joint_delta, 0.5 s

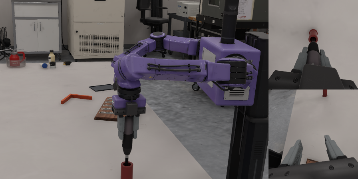R joints 94 45 74 97 -15 -56 117, 489 -18 141, -15 83 -53, 98 18 -1, 60. L joints 122 64 56 62 67 113 -123, 536 554 202, 0 0 -100, 99 17 0, 32. Torso joints 666. Base. Camera 629 1595 667, -10 -95 -29, -100 9 4

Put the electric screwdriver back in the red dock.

R500501500501500500500500 L457522508529520439543490 B500500500
